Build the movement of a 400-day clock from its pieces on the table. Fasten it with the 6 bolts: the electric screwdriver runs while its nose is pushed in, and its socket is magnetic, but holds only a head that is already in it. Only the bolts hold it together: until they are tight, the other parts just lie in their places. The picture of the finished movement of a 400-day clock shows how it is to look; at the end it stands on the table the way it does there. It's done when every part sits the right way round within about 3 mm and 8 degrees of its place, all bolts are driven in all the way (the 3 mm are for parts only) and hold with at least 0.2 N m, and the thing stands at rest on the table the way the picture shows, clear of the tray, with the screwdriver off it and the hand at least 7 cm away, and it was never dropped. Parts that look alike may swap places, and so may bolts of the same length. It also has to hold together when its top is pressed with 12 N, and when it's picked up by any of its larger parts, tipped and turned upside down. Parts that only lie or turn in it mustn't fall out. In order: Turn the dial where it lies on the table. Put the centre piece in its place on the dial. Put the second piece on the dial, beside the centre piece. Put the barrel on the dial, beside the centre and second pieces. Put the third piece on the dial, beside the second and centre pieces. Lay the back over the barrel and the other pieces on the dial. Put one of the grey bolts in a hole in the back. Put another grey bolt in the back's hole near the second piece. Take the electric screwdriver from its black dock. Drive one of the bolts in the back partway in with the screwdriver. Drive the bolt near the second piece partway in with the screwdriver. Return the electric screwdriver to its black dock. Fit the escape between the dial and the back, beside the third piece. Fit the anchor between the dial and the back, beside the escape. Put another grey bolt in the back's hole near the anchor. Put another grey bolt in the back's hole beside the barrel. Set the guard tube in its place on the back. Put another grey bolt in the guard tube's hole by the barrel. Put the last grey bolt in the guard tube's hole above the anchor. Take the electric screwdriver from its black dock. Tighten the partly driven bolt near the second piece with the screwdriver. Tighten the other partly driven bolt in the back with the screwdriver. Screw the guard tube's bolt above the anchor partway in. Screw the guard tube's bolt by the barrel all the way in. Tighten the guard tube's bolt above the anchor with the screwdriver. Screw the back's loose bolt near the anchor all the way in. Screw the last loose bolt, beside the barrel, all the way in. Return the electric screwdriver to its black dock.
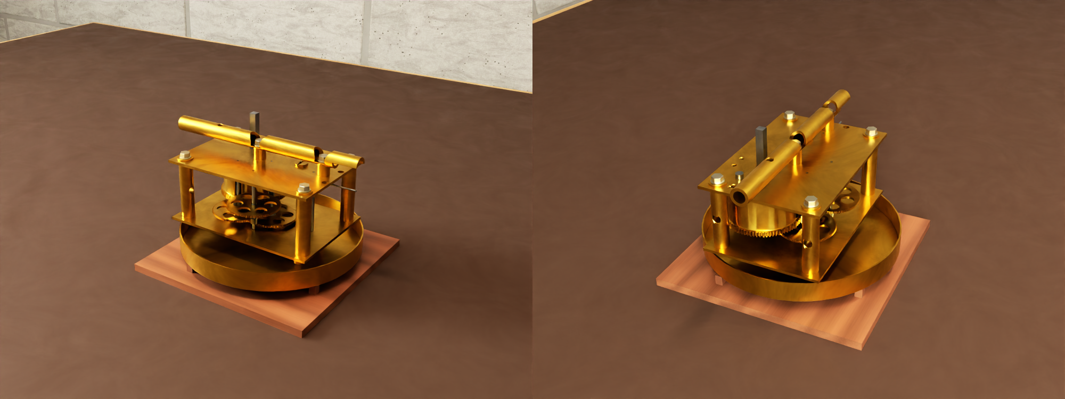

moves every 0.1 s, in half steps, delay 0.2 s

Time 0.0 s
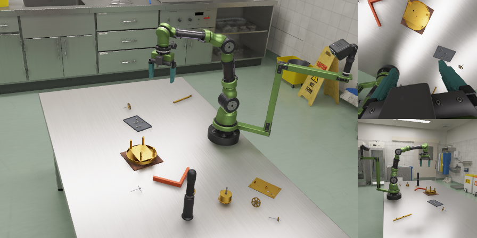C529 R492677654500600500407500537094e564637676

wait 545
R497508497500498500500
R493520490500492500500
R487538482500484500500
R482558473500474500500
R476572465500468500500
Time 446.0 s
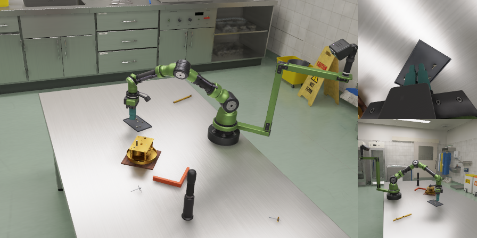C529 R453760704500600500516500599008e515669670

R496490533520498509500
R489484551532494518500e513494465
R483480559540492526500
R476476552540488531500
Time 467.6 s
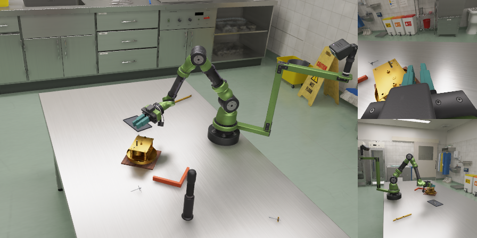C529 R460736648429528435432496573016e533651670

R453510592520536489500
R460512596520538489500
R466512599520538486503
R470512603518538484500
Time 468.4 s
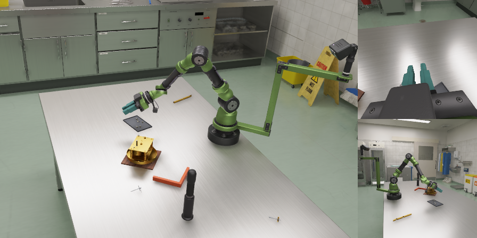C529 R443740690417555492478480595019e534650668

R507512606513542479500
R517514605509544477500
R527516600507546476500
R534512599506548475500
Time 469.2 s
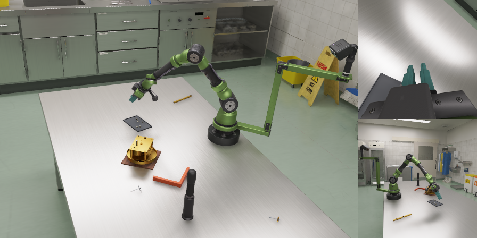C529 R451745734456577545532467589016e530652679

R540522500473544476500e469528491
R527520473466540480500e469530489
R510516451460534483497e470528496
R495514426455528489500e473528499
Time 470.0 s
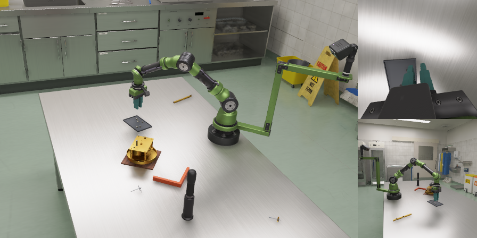C529 R458753721500599510568493573015e519662679

R497530494
hold
R500504503500500500503
hold
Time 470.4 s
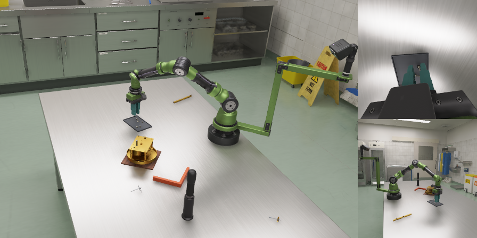C529 R456759715500600500570500572015e515668677

hold
hold
R500500500500500500497
hold
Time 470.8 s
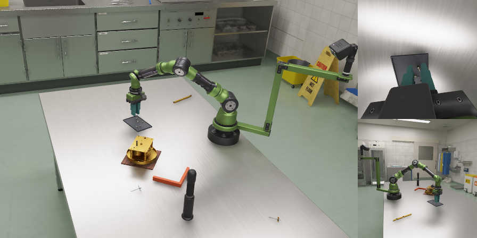C529 R456759716500600500570500572018e514668677

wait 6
R500500500500500500503
hold
hold
hold
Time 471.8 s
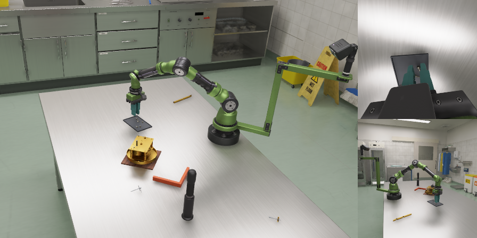C529 R456759716500600500570500572015e514668677

R500500500500500500497
hold
hold
hold
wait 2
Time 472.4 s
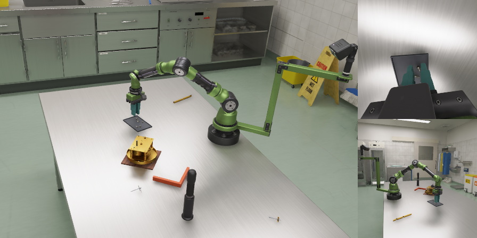C529 R456759716500600500570500572015e514668677

hold
hold
R500500500500500500503
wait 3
R500500500500500500503
R500500500500500500497
hold
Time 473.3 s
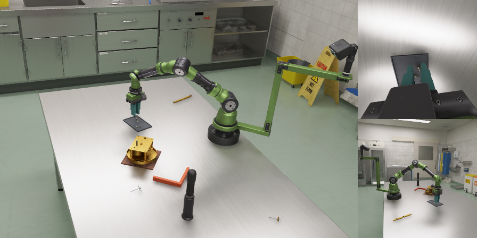C529 R456759716500600500570500572018e514668677

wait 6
R500500500500500500503
hold
hold
R500500500500500500497
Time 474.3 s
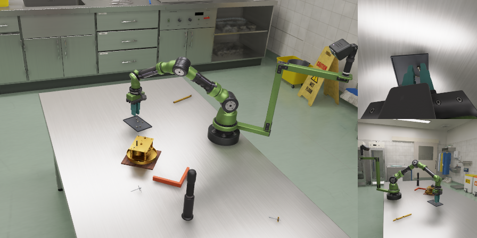C529 R456759716500600500570500572015e514668677

hold
hold
hold
R500506500500496500500e496506493
R500518500500490500500
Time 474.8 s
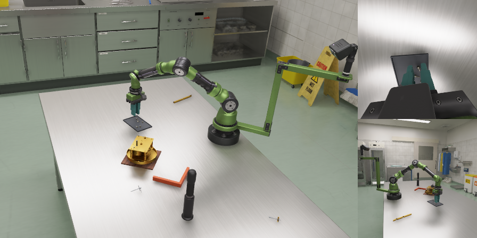C529 R456759716500600500570500572016e514668677

R500526500500488500500e490514493
R501526501
R501520499500498500503e492514489
R500516500
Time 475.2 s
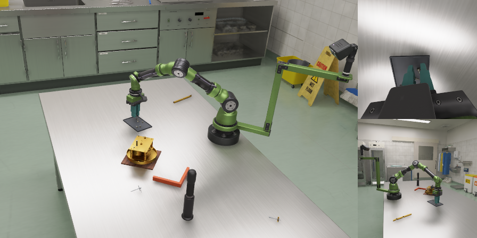C529 R456763716500600500566500576016e513670676

R500510500
R500504500
R499502499500500500503
R499500499500500500497
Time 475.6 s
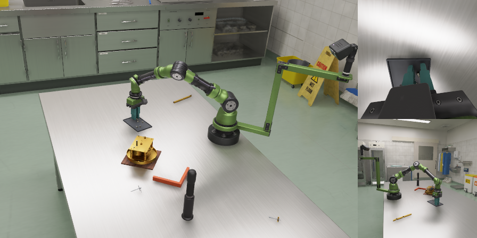C529 R456766716500600500565500576016e511673675

hold
hold
hold
hold
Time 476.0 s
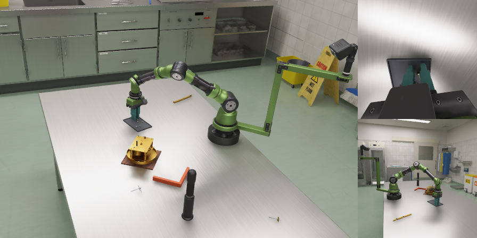C529 R456766716500600500565500576016e511673675

hold
hold
R500500500500500500503
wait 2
R500500500500500500497
hold
R500502500
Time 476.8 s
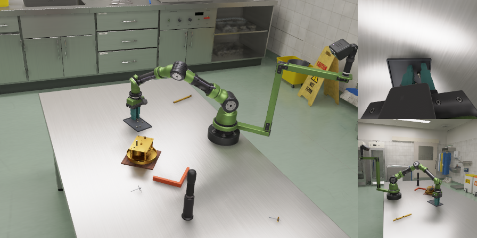C529 R456766716500600500565500576019e511673675

hold
R500502500
R500502500
hold
R500502500
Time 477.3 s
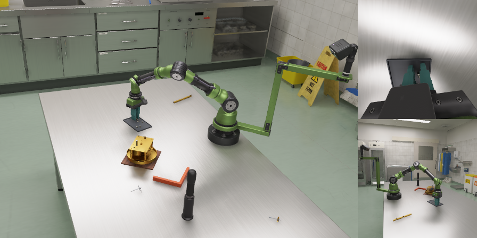C529 R456767716500600500565500576015e511673675

R500502500500500500503
R500502500
hold
R500502500
R500502500500500500503
R500502500500500500503
R500502500500500500503
R500502500500500500503
R501502501500500500497
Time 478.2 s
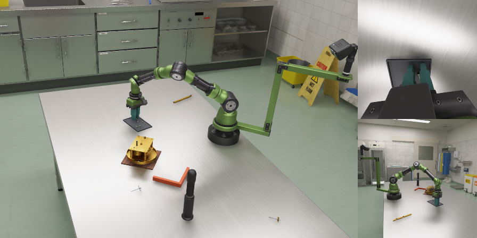C529 R456767716500600500565500576015e511673675

hold
hold
hold
hold
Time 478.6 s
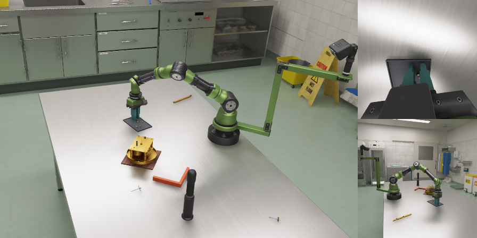C529 R456767716500600500565500576015e511673675

hold
R500502500500500500503
Re503494508
hold
hold
R500502500500500500497
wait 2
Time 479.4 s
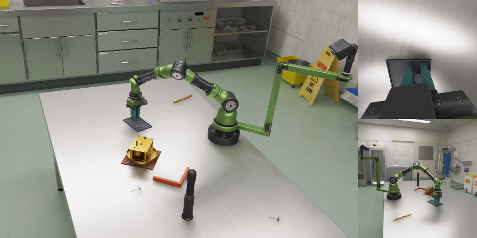C529 R456767716500600500565500576018e512672676

hold
R500502500500500500497
hold
R500502500500500500497
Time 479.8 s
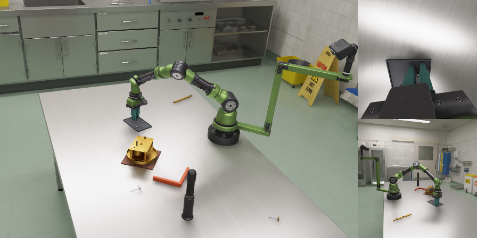C529 R456767716500600500565500576013e512672676

hold
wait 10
R500496500
R500488500e501498490
R500474500e504496482
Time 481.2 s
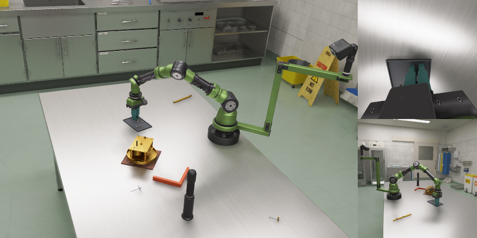C529 R456767716500600500565500576009e512672676

R500470497
R499474499e504496484
R500482500
R500490500
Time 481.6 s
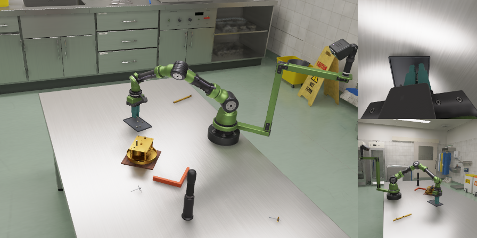C529 R456762715500600500565500576008e512672674

hold
hold
hold
hold
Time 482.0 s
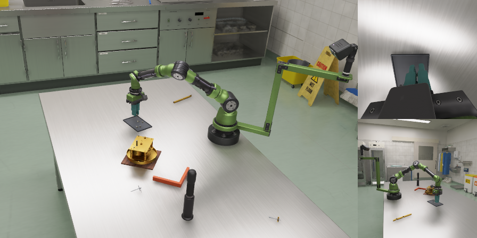C529 R456760715500600500565500576008e513671672

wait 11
R501494499
R506480494501500499500
R510460487503500497500
R517436477503498494500
R523418472503498492500
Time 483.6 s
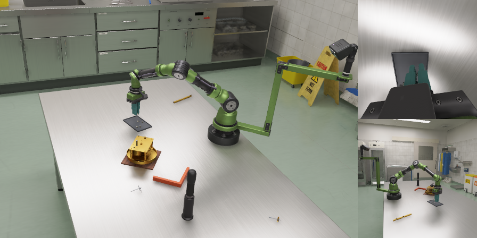C529 R457757715501600501565499576008e513670672

R524410470504498490500e534466475
R524412470506498489500
R526416469506498489500
R526418466507498487500
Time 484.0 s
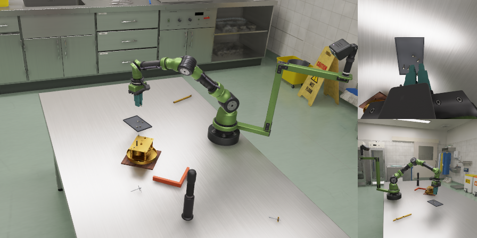C529 R462739709506600504563493577008e520662667

R524414462510498484500
R524412459513498484500
R524414459516498484500
R524416459518498484500
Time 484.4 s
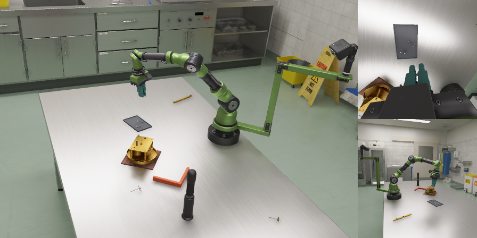C529 R467720701516598510561482577008e527657663

R523416455520500486500
R521418451524500487500
R523422449528500489500
R523428446533500490500
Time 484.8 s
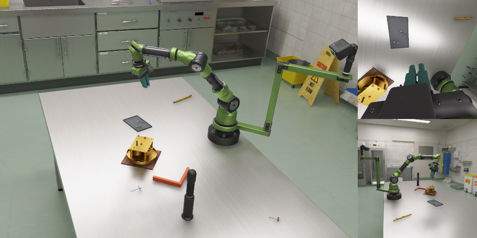C529 R472702692525594524558465574008e532654659

R520432443538500493500
R517438438545502500500
R513448431549502507500
R507464425551500514500
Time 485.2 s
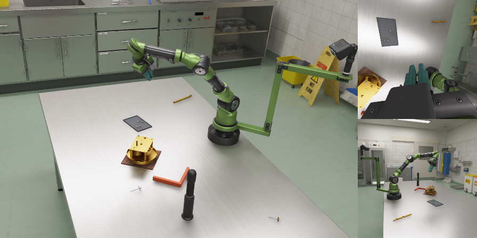C529 R477686680529583548556445561008e535655652

R504480422551500523500
R502498419547500530500
R497516418542498534500
R495528418537496537500
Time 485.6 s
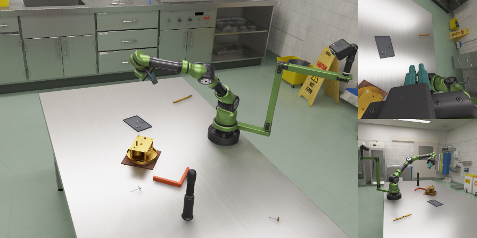C529 R479679663519563575566435538008e540660638

R495538418531496540500
R497546421525496540500
R500550421521494538500
R502556425517494537500e523552455
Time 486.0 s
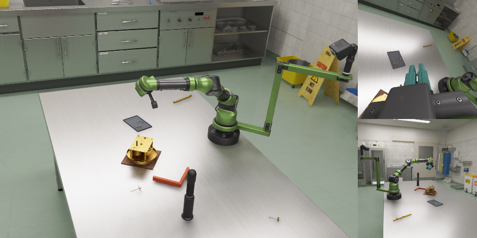C529 R478686645502544590582448524008e547668626

R504564428513494535500
R504568434508494534500
R500572438507494533500
R497578443506494528500
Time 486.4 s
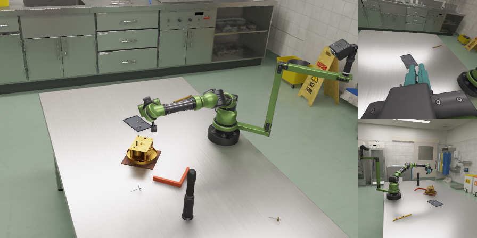C529 R479699629487531594592469523008e552679616

R497582449504494524500
R499584453501494521500
R499586456500496520500
R497584463500496517500
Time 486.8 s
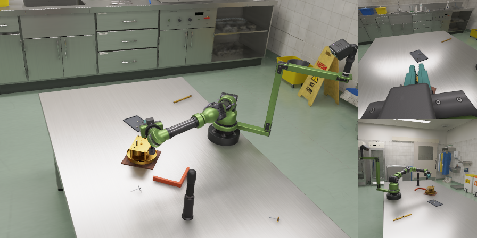C529 R478716617477524594596488526008e553692610

R497582472501496513500
R499568482500498508500
R497548492
R496528499
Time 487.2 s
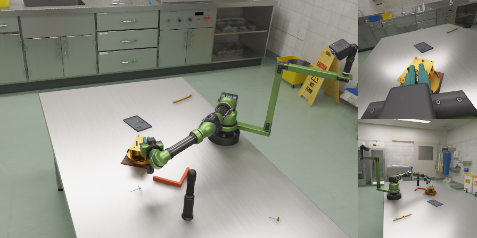C529 R478734610472520594596499529008e550706608

hold
hold
hold
hold
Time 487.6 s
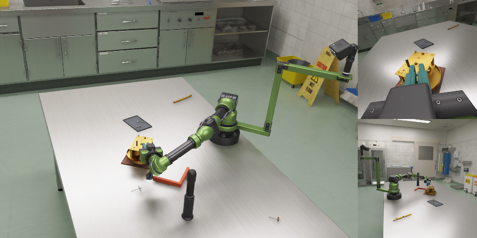C529 R477739609472520594596500529008e548711609

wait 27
R497502503
R496504504501500499500
hold
hold
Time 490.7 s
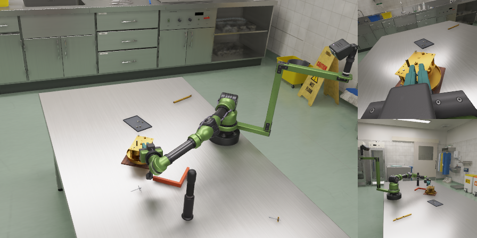C529 R477739609472520594596500529008e548711609

hold
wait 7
R499500499
hold
hold
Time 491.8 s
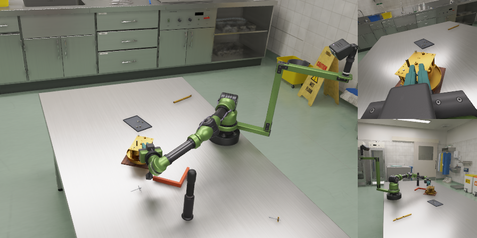C529 R477740610472520594596499529008e547712609

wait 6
R500502500
hold
hold
hold
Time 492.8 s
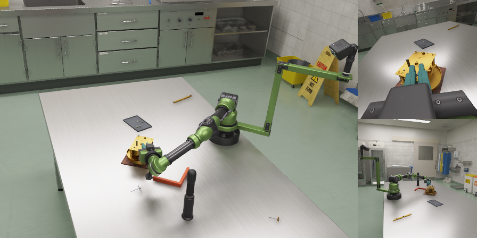C529 R477740609472520594596499529008e547712609

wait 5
R500502500
hold
R500502500
R500502500
R500502500
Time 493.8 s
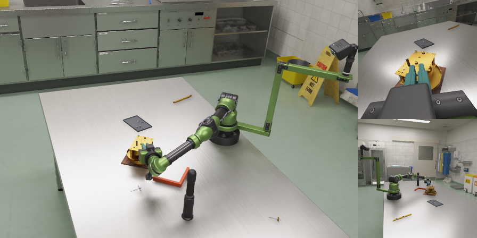C529 R477740609472520594596499529008e547712609

R500504500
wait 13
R500506500
hold
hold
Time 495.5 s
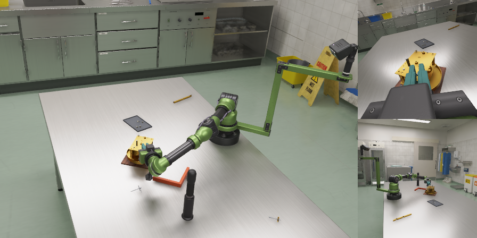C529 R477740609472520594596500529009e547713609

R501508501
hold
hold
R500508500
hold
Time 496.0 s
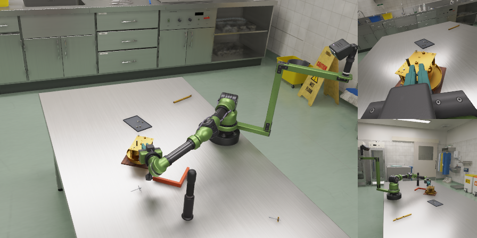C529 R477740609472519594596500529009e547713609

hold
R501510501
hold
hold
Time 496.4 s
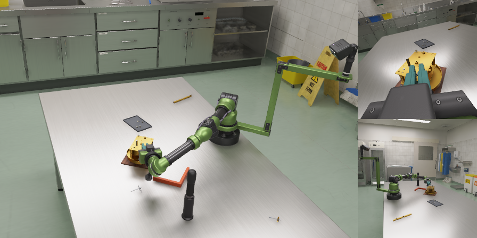C529 R477740609472519594596500529008e547713609

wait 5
R500506500
R500504500
hold
hold
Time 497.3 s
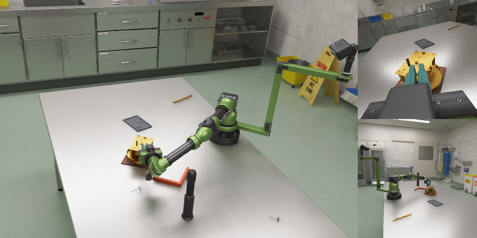C529 R477741609472519594596500529008e547713609

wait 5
R501502499
R501498499
R500496500
R500496500
hold
hold
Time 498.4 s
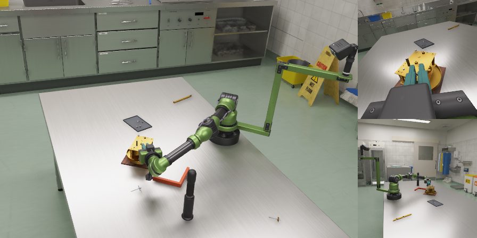C529 R477740609472520594596499529008e547712609

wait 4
R500498500
R500496500
R500496500
hold
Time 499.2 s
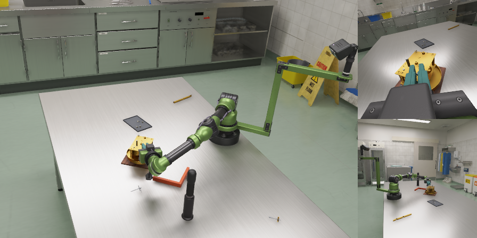C529 R477740609472520594596499529008e547712609

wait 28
R499500501
hold
hold
hold
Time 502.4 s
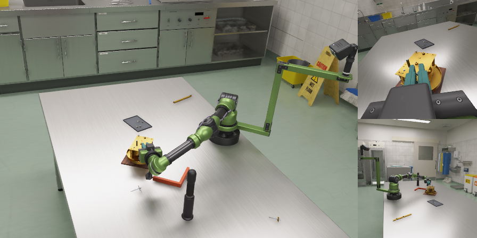C529 R477739610472520594596499529008e547712609

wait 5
R500504500
hold
hold
hold
hold
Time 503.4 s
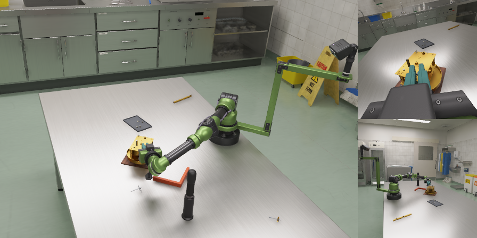C529 R477740610472520594596499529008e547712609

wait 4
R500502500
R500504500
R500504500
R500504500
R500504500
R500506500
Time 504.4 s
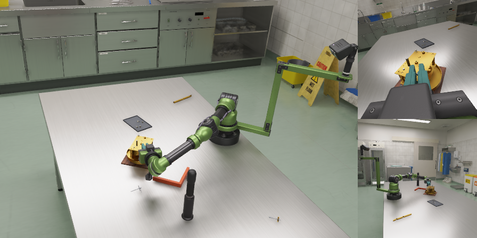C529 R477741610472520594596499529008e547712609

hold
R500502500
R500502500
R500504500
